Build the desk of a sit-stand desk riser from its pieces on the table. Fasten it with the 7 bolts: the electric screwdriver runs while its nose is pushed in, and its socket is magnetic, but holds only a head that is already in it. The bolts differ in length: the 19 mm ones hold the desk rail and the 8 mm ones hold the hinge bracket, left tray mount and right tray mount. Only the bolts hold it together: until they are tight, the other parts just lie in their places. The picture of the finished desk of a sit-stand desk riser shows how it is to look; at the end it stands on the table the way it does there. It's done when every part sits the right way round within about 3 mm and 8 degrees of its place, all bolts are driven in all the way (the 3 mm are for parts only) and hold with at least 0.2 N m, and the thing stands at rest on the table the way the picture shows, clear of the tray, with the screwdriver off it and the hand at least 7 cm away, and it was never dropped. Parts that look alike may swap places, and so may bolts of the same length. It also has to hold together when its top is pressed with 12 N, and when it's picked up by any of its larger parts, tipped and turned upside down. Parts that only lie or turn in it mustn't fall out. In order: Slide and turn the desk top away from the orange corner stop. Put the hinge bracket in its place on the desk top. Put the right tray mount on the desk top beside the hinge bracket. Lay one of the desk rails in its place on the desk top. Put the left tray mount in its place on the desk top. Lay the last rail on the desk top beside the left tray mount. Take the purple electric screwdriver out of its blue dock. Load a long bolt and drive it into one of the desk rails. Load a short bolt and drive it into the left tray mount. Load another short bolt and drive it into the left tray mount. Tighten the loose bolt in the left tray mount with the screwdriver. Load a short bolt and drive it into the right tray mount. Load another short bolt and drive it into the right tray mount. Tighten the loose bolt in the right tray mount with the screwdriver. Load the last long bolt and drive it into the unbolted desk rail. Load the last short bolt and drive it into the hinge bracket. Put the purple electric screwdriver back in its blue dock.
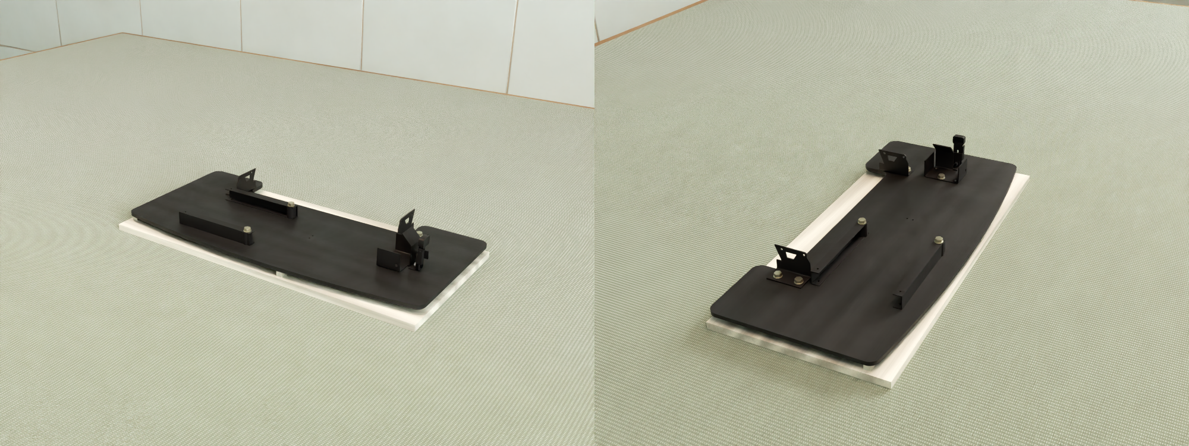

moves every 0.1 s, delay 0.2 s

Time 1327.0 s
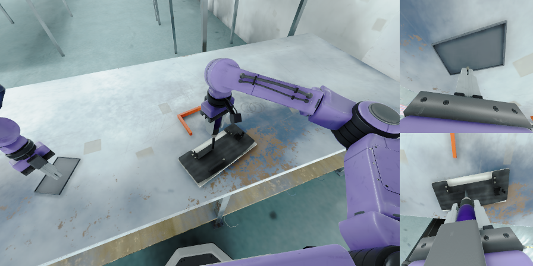C552 R515615354498600504578500562037e591570316 L374647323521597488553499584002e376551259

hold
hold
R500505501
hold
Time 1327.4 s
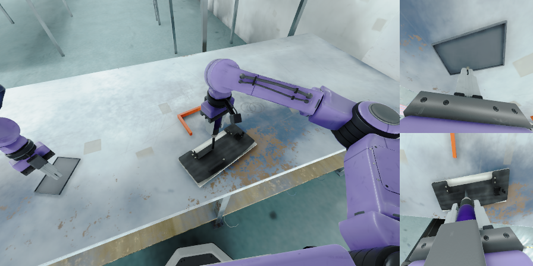C552 R515616354498600504578499562037e591570316 L374647323521597488553499584002e376552259

hold
hold
hold
hold
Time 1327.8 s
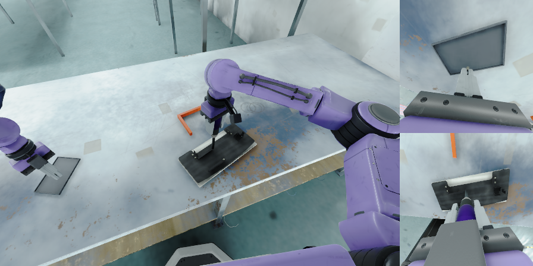C552 R515616355498600504578500562037e591570316 L374647323521597488553499584002e376552259

hold
hold
R500505500
hold
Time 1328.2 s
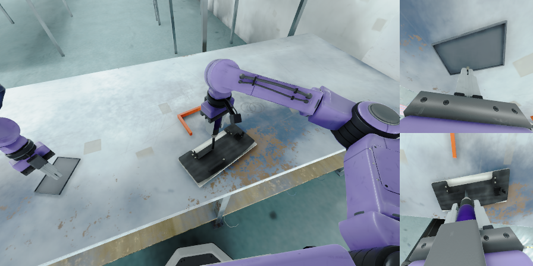C552 R515616355498600504578500562037e591570316 L374647323521597488553499584002e376551259

hold
hold
hold
hold
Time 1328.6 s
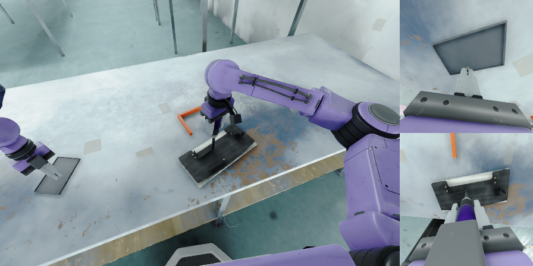C552 R515616354498600504578499563037e591570316 L374647323521597488553499584002e376552259

hold
hold
hold
hold
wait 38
